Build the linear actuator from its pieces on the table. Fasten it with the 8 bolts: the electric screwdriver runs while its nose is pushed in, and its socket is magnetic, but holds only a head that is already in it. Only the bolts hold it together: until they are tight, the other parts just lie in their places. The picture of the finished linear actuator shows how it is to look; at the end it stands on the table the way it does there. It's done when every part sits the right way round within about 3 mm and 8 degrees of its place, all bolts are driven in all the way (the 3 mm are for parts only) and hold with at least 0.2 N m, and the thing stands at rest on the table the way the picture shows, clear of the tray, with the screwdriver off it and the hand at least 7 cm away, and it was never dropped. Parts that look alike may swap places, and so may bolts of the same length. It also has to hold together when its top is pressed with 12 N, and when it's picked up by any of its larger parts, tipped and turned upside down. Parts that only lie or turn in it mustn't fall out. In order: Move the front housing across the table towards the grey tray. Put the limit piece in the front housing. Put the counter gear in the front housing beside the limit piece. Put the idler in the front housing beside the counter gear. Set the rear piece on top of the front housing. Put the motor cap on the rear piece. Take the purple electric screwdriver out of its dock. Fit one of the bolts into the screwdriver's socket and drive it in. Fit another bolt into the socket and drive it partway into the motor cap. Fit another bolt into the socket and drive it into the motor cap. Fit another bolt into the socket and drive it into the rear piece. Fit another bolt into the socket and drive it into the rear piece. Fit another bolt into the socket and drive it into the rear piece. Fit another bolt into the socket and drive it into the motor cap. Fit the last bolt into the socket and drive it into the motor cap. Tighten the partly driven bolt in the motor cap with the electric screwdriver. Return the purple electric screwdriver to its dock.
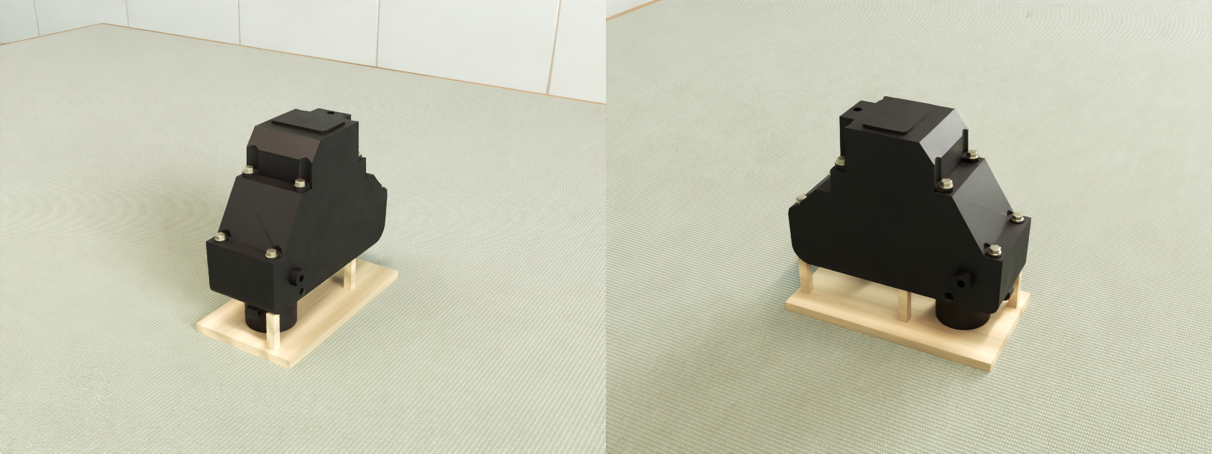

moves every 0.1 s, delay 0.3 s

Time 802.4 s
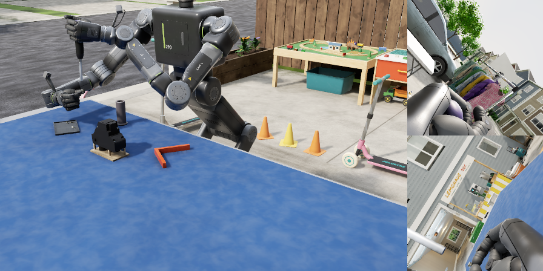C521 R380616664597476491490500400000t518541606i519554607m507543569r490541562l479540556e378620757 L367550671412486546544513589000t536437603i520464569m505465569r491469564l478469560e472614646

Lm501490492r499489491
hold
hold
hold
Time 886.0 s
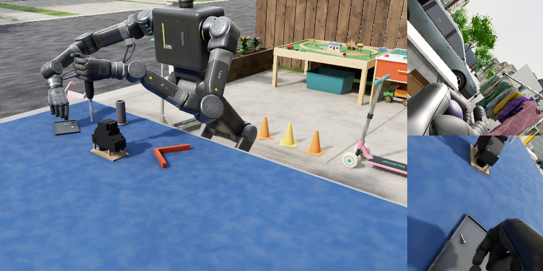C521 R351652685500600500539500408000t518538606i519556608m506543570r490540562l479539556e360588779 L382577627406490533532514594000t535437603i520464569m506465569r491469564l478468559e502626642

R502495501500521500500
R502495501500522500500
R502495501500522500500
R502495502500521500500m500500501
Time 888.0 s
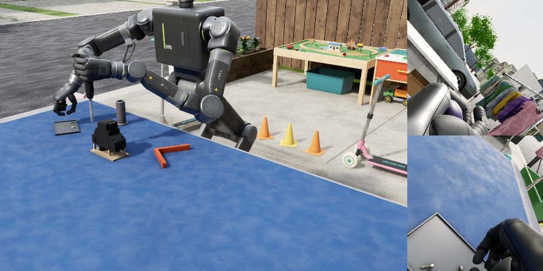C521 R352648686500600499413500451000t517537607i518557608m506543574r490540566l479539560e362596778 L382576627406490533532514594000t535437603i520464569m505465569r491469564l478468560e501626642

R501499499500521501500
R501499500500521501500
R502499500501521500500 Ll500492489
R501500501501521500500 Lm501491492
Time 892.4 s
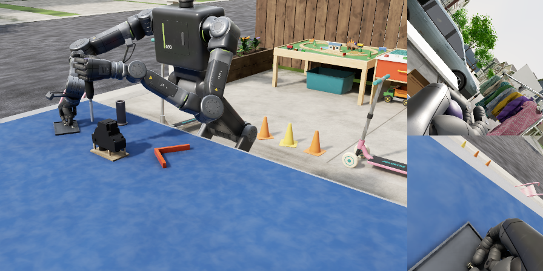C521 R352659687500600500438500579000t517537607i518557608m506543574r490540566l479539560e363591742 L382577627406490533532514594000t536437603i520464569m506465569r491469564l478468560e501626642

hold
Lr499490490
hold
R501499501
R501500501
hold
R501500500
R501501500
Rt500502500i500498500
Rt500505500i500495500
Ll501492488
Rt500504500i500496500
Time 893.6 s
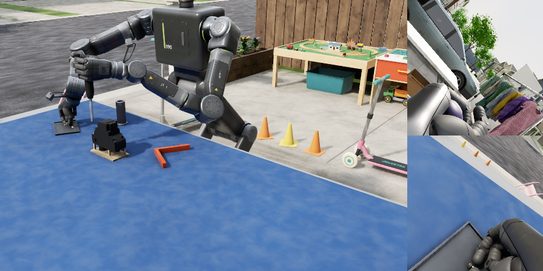C521 R352660687500600500438500579000t517537607i519557608m506543574r490540566l479539560e363592742 L382576627406489533532514594000t535437603i520464569m505465569r491469564l478468560e501626642

Rt500500499i500499500
Rt501502497i501497498m500500498r500500498l500500498 Lm500491492
Rm500500497r500500497 Lr498490490
Rt501505498i501496498m500500497l500500497 Ll500492489
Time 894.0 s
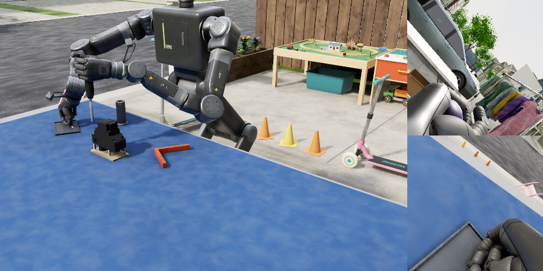C521 R352660687500600500438500579000t517541607i519554608m506543574r490540566l479539560e363592742 L382576627406489533532514594000t535437603i520464569m505465569r491469564l478468559e501626642

Rt500504499i500497499m500500497r500500497
Rm500500497r500500497l500500498
Rm500500497l500500498
Rr499501498l500501498
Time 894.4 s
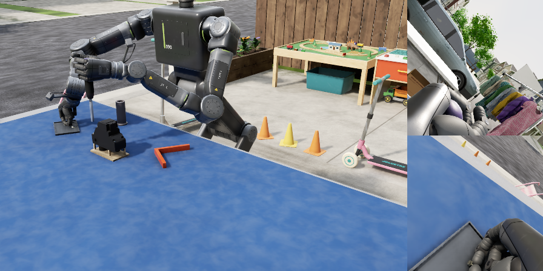C521 R352660687500600500438500579000t518540606i519554607m506543571r490540563l479539557e363592741 L382577627406489533532514594000t535437603i520464569m505465569r490469564l478468559e501626642

Rm500501498 Lm501490492r499490491
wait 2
Li502491486
hold
R501498501t500503498r500501499 Lr500490490
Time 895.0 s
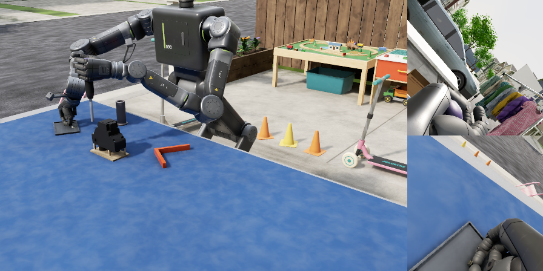C521 R352660686500600500438500579000t518540606i519554607m507544567r490541560l478540554e363592741 L382576627406489533532514594000t535437603i520464569m506465569r491469564l478468559e501626642

R501496501m500500499l500500499 Lm500490492
R501494501
R501493500t500502499 Lm499490492
R501492500i501498499
R501492500t500501499m500500501l501500501
R501494501i500498499r500499501
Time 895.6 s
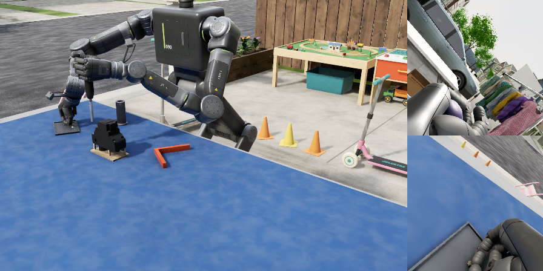C521 R352659687500600500438500579000t518541606i519553607m507544566r490542559l478541554e363591742 L382577627406490533532514594000t536437603i520464569m506465569r491469564l478468559e501626642

Rm500500502
Rt500501500i500499499r500499501 Lr499490491
Rr500500501l500500501
Rm500500501
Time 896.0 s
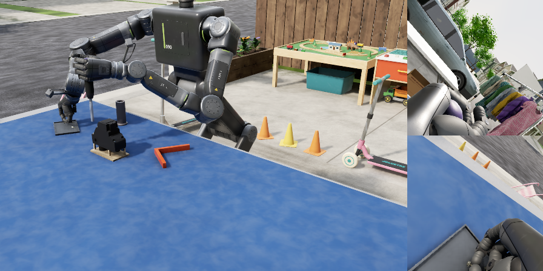C521 R352656687500600500438500579000t518540606i519553607m507544567r490542559l479540554e362590742 L382576627406489533532514594000t536437603i520464569m505465569r491469564l478468559e501626642

hold
Li501490487
hold
Rr500500501
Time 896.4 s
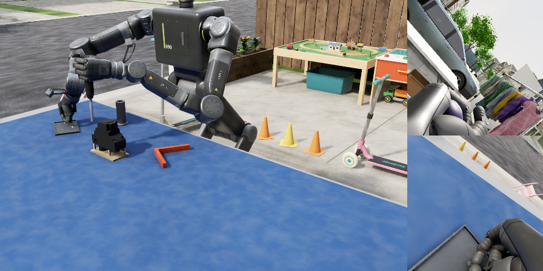C521 R352656687500600500438500579000t518540606i519554607m507544568r490541561l478540555e362590742 L382576627406490533532514594000t536437603i520464569m505465569r491469564l478468559e501626642

Rm500500501
Lr498490491
Ll500491490
hold
hold
hold
Lr499490490
hold
hold
Lm501491491r500490490
Ll500492489
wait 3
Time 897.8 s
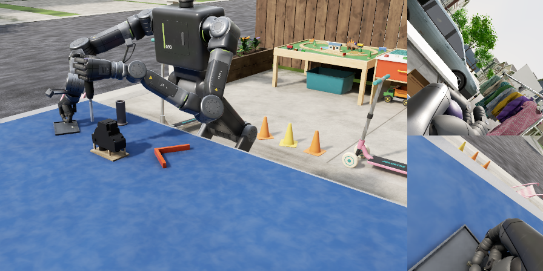C521 R352656687500600500438500579000t518540606i519554607m507544569r490541562l478540555e362590742 L382576627406490533532514594000t535437603i520464569m505465569r491469565l478468560e501626642

Lm500490492
hold
hold
Li502491486r499490490
hold
Lm499490492
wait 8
Li501491486l500492488
hold
hold
R501496500 Lm500490492
R501492500 L501497500
R501484500499499500500 L501496500
R501476500e494486503 L501496501r498490491
R501474499496497499500e491479506 L501495501
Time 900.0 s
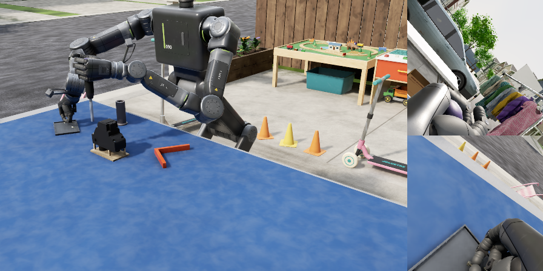C521 R352656687500600500438500579000t518540606i519554607m507544569r490541562l478540555e362590742 L382577627406490533532514594000t535437603i520464569m505465569r491469564l478468559e501626642

R503479498493494498500 L501494501
R505485498490492497500 L501493501l501491489
R506490498489491497500 L502493501
R505492498489492497500 L501492502m501490492r499490490
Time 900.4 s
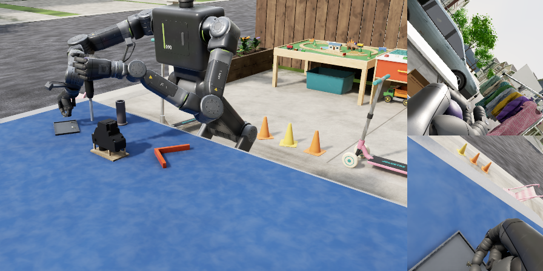C521 R352649686501600498437502577000t518540606i519554607m507544569r490541562l478540555e360585744 L382576627406490533532514594000t535437603i520464569m505465569r490469564l478468559e501626641

R505493498489491497500 L501491502
R505493498489491497500 L500491504
R505493498488491496500 L499492506500501499500
R506493498488491496500 L498492508
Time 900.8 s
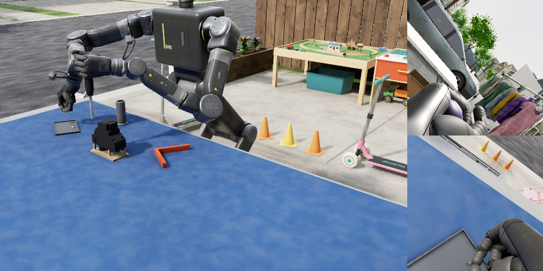C521 R354644685506599484429515568000t518540606i519554607m507544569r490541562l478540555e358583751 L382573628406490533532514594000t535437603i520464569m506465569r490469564l478468559e500625640

R505494498489492497500 L498492509r499490491l500492489
R505494498489492497500 L497493510500501500500m499491492
R504495497489492497500 L497493511
R504495497489491497500 L497493511
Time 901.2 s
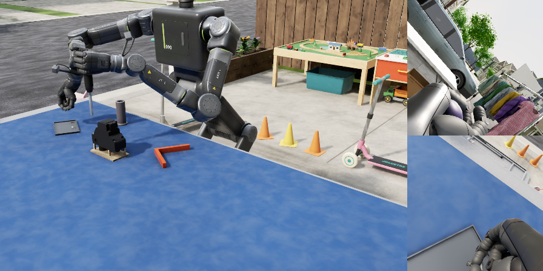C521 R356642683513594470422529556000t518541606i519554607m507544569r490541562l478540555e356582760 L381571629407490534533513594000t535437603i520464569m506465569r491469564l478468559e499624640

R504494497489491497500 L498492512499501499500r500490490
R504493497490492497500 L498493512
R504493497490492497500 L498492511500501500500i502490487
R505494497489492497500 L497493511500501500500
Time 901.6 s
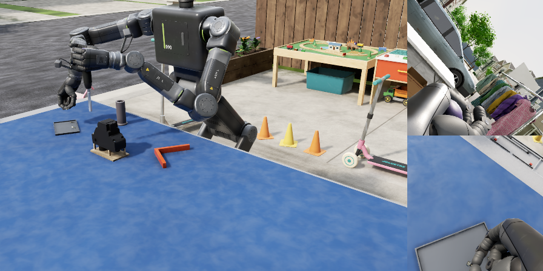C521 R358640682521588458418539541000t518541606i519554607m507544569r490541562l478540555e356581768 L379569634407489535534513593000t535437603i520464569m505465569r491469564l478468559e496625642

R505495498489492497500 L497493512
R505495498490492497500 L497493512500501499500e493497500
R505495498490492497500 L497493512500502499500l500492490
R505494497490492497500 L497492511m500490492
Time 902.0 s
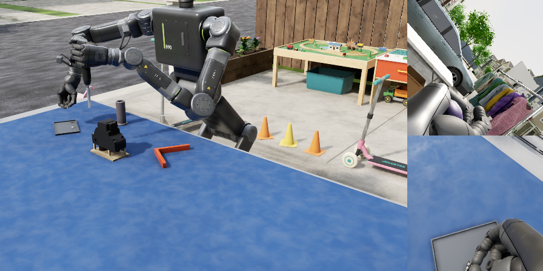C521 R359638680530581449416547525000t518541606i519554607m507544569r490541562l478540555e357581776 L378566638407489536535513593000t536437603i520464569m505465569r491469564l478468559e493624643

R504495497490493498500 L497493511
R504495497490493498500 L497493512500501500500r499490491
R504495498490493497500 L497493511
R504495497491493497500 L497492511i501490487
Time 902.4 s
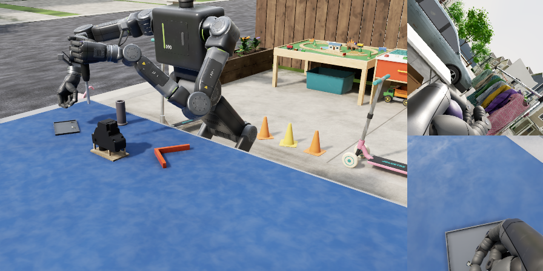C521 R361636679539572442416553509000t518541606i519554607m507544569r490541562l478540555e358580782 L376564643408490538537513592000t536437603i520464569m505465569r491469564l478468559e490623644

R504495498491493498500 L497492510499501500500
R504495497491493498500 L498493510
R504495497492494498500 L498494509500501499500
R504496497492494497500 L498494510500501499500
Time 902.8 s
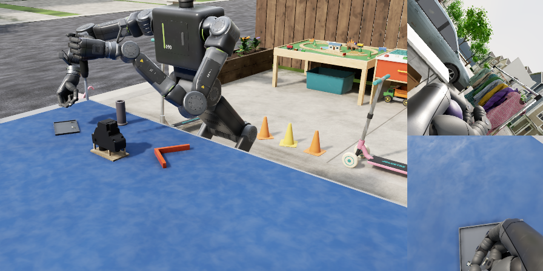C521 R362634677547562437418556494000t518540606i519553607m507544569r490541562l478540555e359580787 L374562647408489539537513592000t535437603i520464569m505465569r491469565l478468560e486623646

R504496497492494498500 L498493509e494496500
R504496497492494498500 L499493509
R504496497493494498500 L499494508500501500500
R504497497493494498500 L499495509r498490490
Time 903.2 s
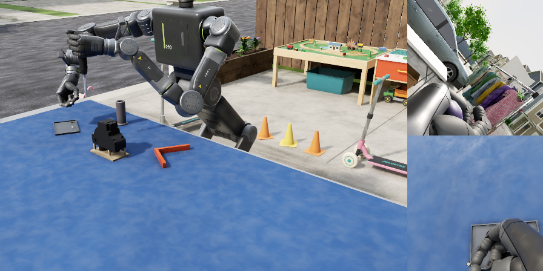C521 R364632676555553435421557480000t518540606i519553607m507544569r490541562l478540555e360580790 L373560651409490540539513591000t535437603i520464569m505465569r491469565l478468560e483623647

R504496498493494498500 L498495508l499492490
R504496498493495498500 L498494509499501499500
R503496498493495498500 L498494509r499490490
R504497497493495498500 L499494509e494496499
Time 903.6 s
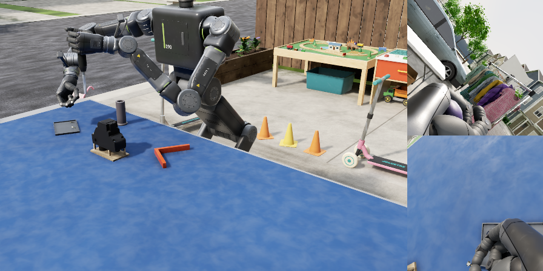C521 R365631675562545435425557467000t518540606i519553607m507544569r490541562l478540555e361580791 L371558655409489541540513591000t535437603i520464569m505465569r491469565l478468560e481622648

R505496497493494498500 L499494508500501500500l500492489e495495497
R504496497493494498500 L499493508e496493494
R504496497493495498500 L498493508i502491486e496492494
R504497497493495499500 L498494508500501499500
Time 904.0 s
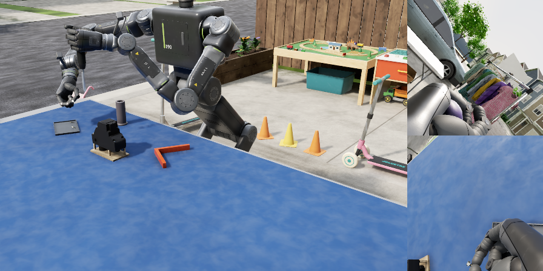C521 R366630674568537436429555457000t518540606i519553607m507544569r490541562l478540555e361581791 L370557658410490542541513590000t535437603i520464569m505465569r491469565l478468560e479621649

R504496497492494498500 L499493508
R503496497492494498500 L499494508
R503496497493494498500e502511497 L498494508r500490490
R504496497493494498500 L498494507e494495498
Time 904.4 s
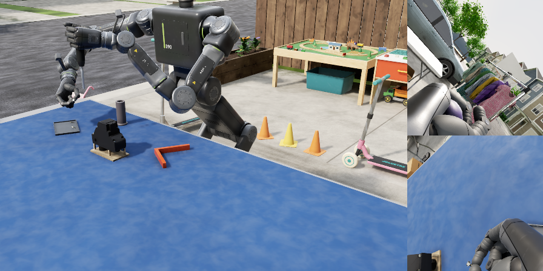C521 R368628673573529438434552446000t518540606i519553607m507544569r490541562l478540555e362584791 L369555661410489543542513590000t535437603i520464569m505465569r491469564l478468560e477619648

R504496497493495498500 L498494507500501500500l500492489e496493495
R505496497492495498500 L499494506e497491493
R505496497492494498500 L499495507e496492493
R504496497492494498500 L499495507499501499500r499490490
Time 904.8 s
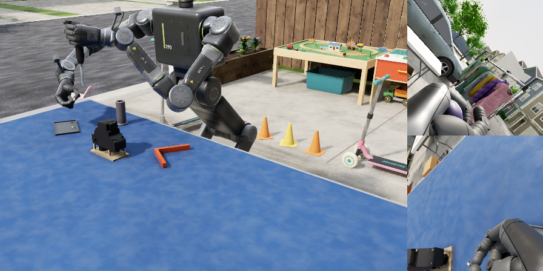C521 R368627671579521442440548436000t518540606i519553607m507544569r490541562l478540555e363589790 L367553665411489544542513590000t535437603i520464569m505465569r491469564l478468559e474618649

R504495497492494498500 L498495506
R504495497492494498500 L499496506l501492489e496495500
R505496497492493498500 L499496507e496495498
R505496496492493498500 L500496507500501500500e497493495
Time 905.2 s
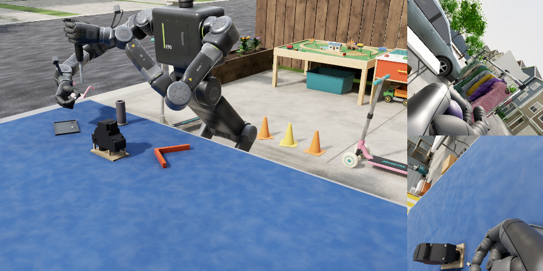C521 R370626670584512447447543427000t518540606i519553607m507544569r490541562l478540555e365595788 L366552667411489545543513589000t536437603i520464569m505465569r491469564l478468559e473615646

R505496495491493497500 L500498506e498494494
R505494495491493497500 L501500505i501491487
R505495495491493497500e509519484 L501502504e500498498
R505495495490493498500e511522482 L501502503l500492489
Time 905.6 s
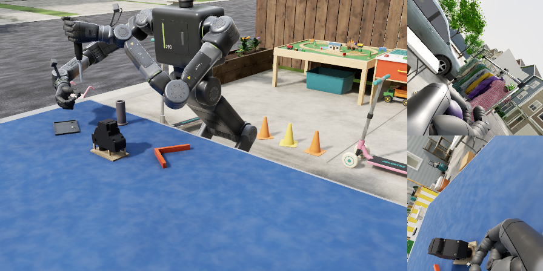C521 R371624669588504454455535418000t518540606i519553607m507544569r490541562l478540555e367601784 L365551670412489545544513589000t536437603i520464569m505465569r491469564l478468559e471613646

R505495495490493497500 L501502502
R506495495490492497500e510518477 L501503501
R506494494489491497500e511518473 L501503501
R507495494488491497500 L501504501
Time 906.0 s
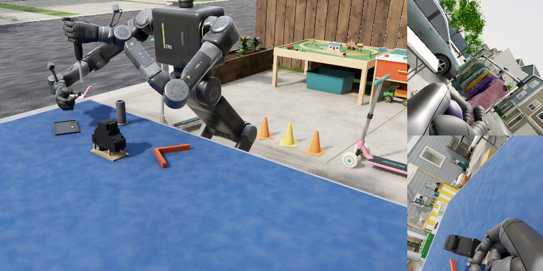C521 R373622668593495462465526410000t518540606i519553607m507544569r490541562l478540555e370609778 L365552671412489546544513589000t535437603i520464569m505465569r491469564l478468559e472612645

R507494493488491497500 L502503500
R508491494489491497500e508509472 L502502500
R511488494491492497500e510509475 L502501500m501491491
R513487495494495498500 L502502501
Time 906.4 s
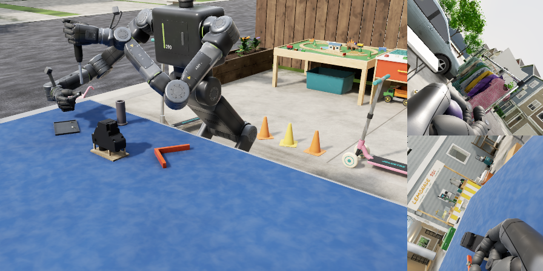C521 R375620666596487475476513404000t518541606i519553607m507544569r490541562l478540555e374615768 L365554672412489546544513589000t535437603i520464569m505465569r491469564l478468559e472614646

R512488497 L502501501
R508492499499499500500 L502501501r498490490
hold
R502498500 Lm500490492
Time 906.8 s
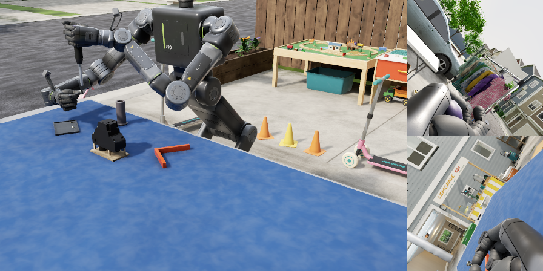C521 R378616664597480487487501401000t518541606i519553607m507544569r490541562l478540555e377619759 L365555672412489546544513589000t535437603i520464569m506465569r491469564l478468559e473615647

hold
hold
Lm499490492
Lr499490490
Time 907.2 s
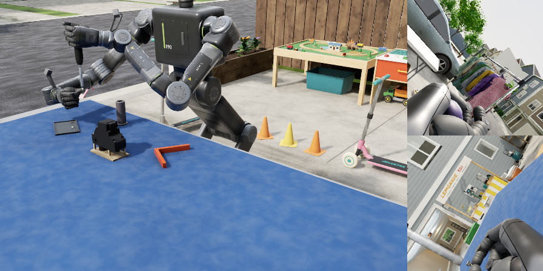C521 R380615663597480488488500401000t518541606i519553607m507544569r490541562l478540555e377619759 L365556672412489546544513589000t535437603i520464569m506465569r490469564l478468559e473615647

hold
Ll500492489
hold
hold
Lr500490491
hold
hold
hold
hold
hold
Lm500491491r499490490
hold
hold
hold
hold
hold
hold
Li502491486m501490492
hold
Lm500490492
hold
hold
hold
hold
hold
Li501491486
hold
hold
hold
hold
hold
hold
hold
Lr498490490
hold
hold
hold
hold
hold
Lr499490491
hold
Li501490487
hold
Lr500490490
hold
hold
hold
Lm499490492
hold
hold
Li502491487
hold
Lm500490492
hold
Lr499490490
hold
hold
hold
hold
hold
hold
hold
Lm500490492
hold
hold
hold
Lr498490491
hold
hold
hold
Lr499490490
Lm501491492
hold
hold
hold
hold
Lm500490492
Lr500490490
hold
Li501490487
Lm499491492
hold
hold
hold
hold
Lr499490490
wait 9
Lm500490492
Lr498490491
hold
hold
hold
Lr499490490
hold
